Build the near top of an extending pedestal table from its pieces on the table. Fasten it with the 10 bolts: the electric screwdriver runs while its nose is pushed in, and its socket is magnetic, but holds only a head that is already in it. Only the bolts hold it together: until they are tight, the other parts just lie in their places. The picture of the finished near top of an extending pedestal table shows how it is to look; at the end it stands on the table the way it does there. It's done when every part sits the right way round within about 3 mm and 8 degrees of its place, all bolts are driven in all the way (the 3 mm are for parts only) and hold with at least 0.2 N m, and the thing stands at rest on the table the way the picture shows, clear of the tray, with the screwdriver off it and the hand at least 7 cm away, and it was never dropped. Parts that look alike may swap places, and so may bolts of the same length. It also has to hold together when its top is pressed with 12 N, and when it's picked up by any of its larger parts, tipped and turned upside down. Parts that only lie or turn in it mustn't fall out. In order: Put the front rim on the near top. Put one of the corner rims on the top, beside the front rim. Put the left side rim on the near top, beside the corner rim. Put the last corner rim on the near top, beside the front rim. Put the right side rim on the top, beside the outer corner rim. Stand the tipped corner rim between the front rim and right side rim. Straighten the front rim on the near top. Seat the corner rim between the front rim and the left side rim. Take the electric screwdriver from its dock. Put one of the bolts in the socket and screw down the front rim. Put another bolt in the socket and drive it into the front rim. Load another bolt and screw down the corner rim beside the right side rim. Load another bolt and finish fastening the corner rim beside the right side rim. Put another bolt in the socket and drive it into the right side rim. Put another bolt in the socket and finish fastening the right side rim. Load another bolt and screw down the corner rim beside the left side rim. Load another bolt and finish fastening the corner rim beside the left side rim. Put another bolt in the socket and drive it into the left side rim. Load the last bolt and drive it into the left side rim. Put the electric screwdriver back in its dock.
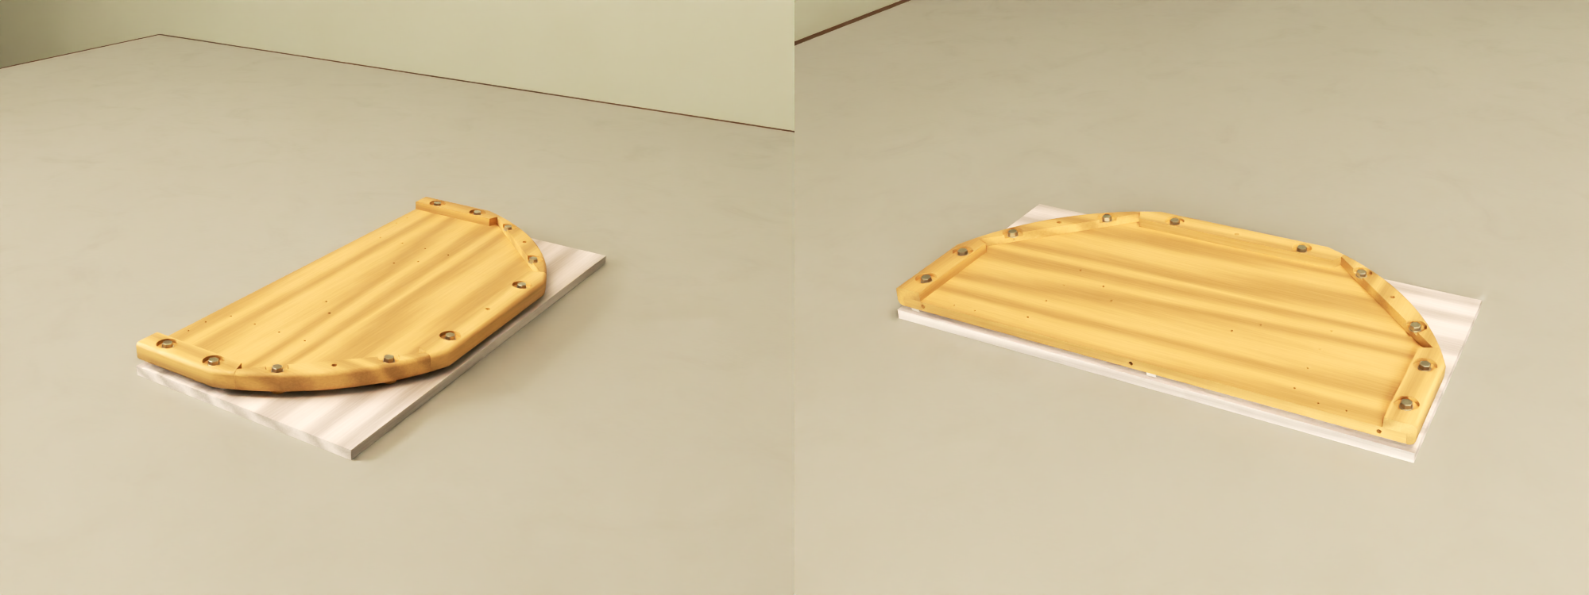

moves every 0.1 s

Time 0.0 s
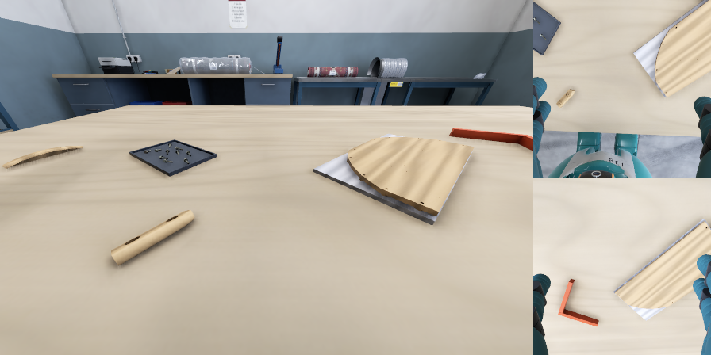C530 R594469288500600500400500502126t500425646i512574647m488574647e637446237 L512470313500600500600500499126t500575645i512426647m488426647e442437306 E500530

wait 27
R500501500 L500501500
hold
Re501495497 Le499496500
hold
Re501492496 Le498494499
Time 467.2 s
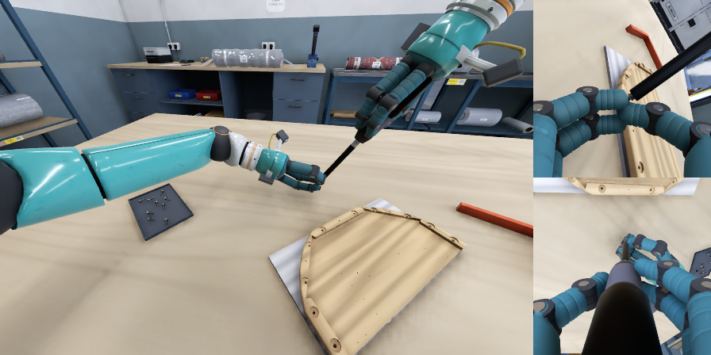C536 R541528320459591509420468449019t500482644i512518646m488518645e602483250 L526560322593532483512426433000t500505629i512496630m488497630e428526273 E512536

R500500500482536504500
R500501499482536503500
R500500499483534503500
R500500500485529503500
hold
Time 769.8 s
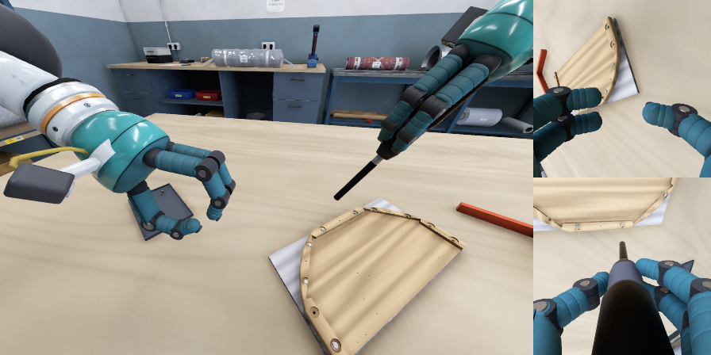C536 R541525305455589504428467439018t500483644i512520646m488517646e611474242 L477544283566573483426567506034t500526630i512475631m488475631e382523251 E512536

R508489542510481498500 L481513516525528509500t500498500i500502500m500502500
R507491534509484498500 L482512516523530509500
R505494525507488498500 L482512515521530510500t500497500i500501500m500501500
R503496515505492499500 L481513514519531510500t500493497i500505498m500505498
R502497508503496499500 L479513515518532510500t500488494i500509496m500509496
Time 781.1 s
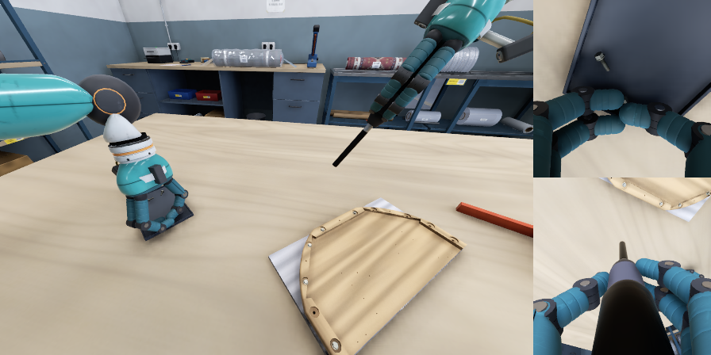C536 R545521323457590505448480417018t500483644i512520646m488517646e601474252 L445574308513598484541509591000t500507628i512493630m488495630e383507268 E512536

L500494500500499499500
L499494503500491500500m500501499
L496497507500482500500t500499499i500501500
L494499510500475500500
L493501511500472500500
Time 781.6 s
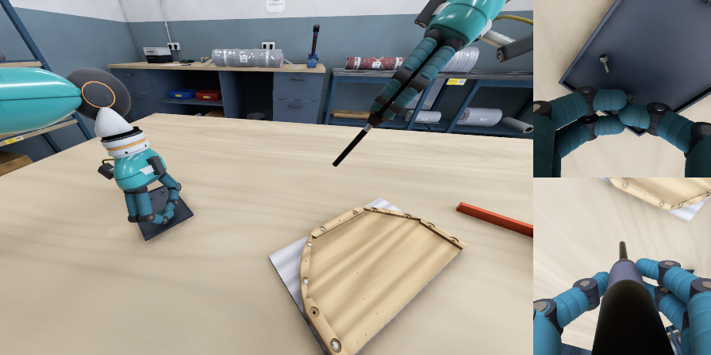C536 R545520323457590505448480417018t500483644i512520646m488517646e601474252 L444573311517598489512509599000t500506628i512495629m488496629e381507266 E512536

L494502510500476500500m500501500
L496503507500483500500
L498504503500490500500
L499505500t500499500
L500504499
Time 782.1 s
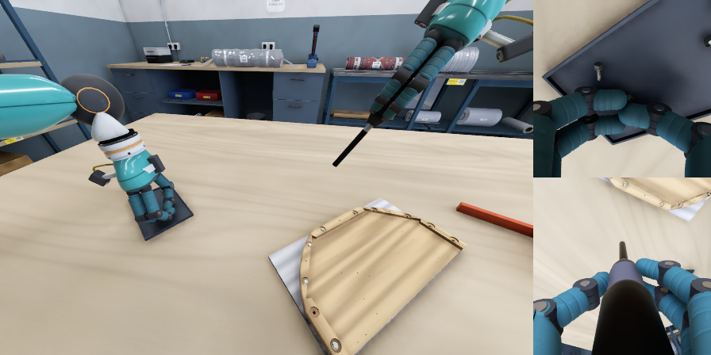C536 R545521323457590505448480417018t500483644i512520646m488517646e601474252 L442574314519598493489509599000t500506628i512495629m488496629e380508264 E512536

hold
hold
hold
hold
hold
Lt500501500i500499501m500499500
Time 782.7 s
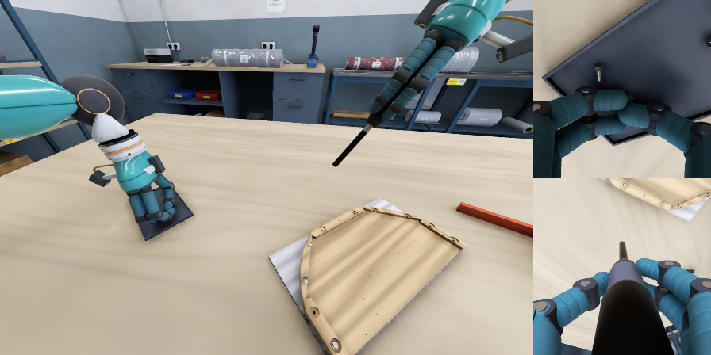C536 R545521323457590505448480417018t500483644i512520646m488517646e601474252 L442575314519598493490509599000t500506628i512496629m488496630e380509264 E512536

Lt500505501i500495501m500495501
Lt500508501i500491501m500491501
Lt500508501i500490502m500491501
Lt500507501i500491502
Lt500505501i500493502m500497500
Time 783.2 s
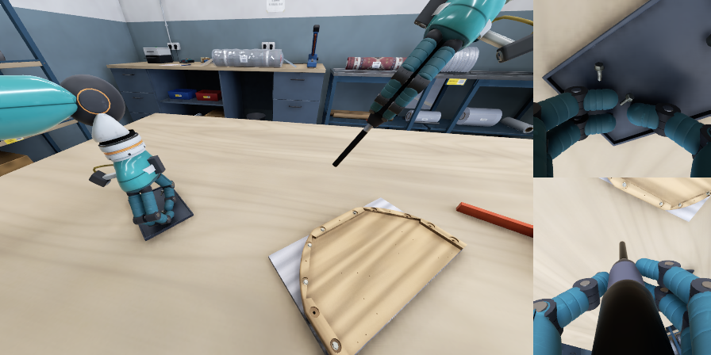C536 R545521323457590505448480417018t500483644i512520646m488517646e601474252 L442575314519598493490509599009t500513629i512488630m488487631e380509264 E512536

Lt500504501
hold
Li500497502
Lt500502502
hold
Lt500500501i500499501m500501500
Lt500497499i500502499m500502499
Lt500495498i500504498m500504498
Lt500495498
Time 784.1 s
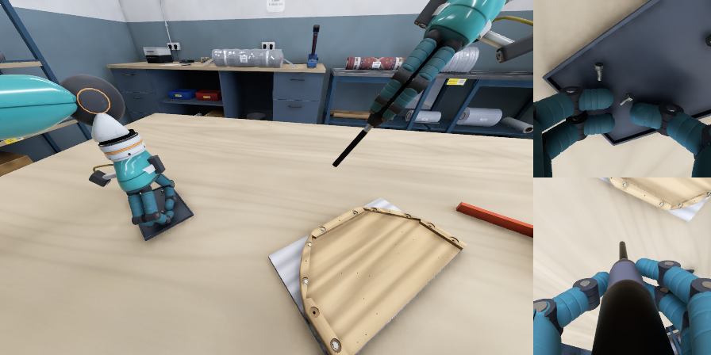C536 R545521323457590505448480417018t500483644i512520646m488517646e601474252 L442574314519598493490509599012t500515629i512485630m488487630e380509264 E512536

hold
Lt500499500i500501500m500501500
L500499500t500504502i500498502m500497502
L500495501
L500490501501500501500t500503502
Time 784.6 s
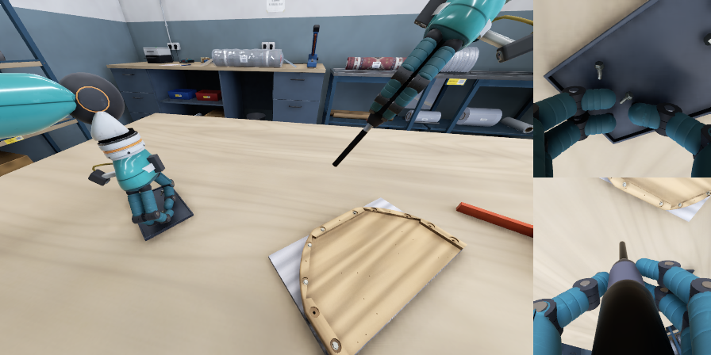C536 R545520323457590505448480417018t500483644i512520646m488517646e601474252 L442573314519598493490509599010t500514629i512487630m488487630e380508264 E512536

L502488501502498505500
L504489500503496509500i500501500
L505492498503495511500i500501500
L504495498503495511500
L503497498502497508500
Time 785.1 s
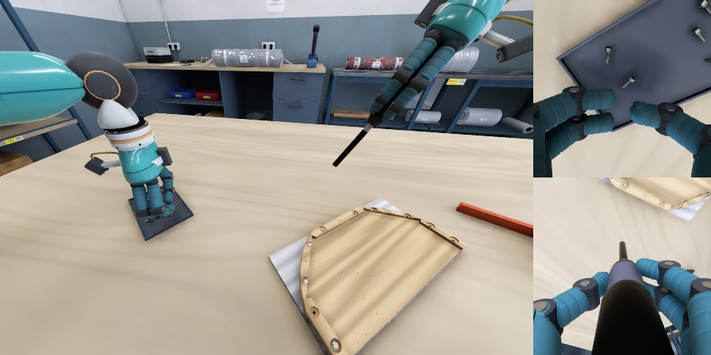C536 R545521323457590505448480417018t500483644i512520646m488517646e601474252 L444569313503600499481501598011t500515630i512487630m488487631e382506268 E512536

L502498499501498504500
L501499500501499502500
L500500500
hold
hold
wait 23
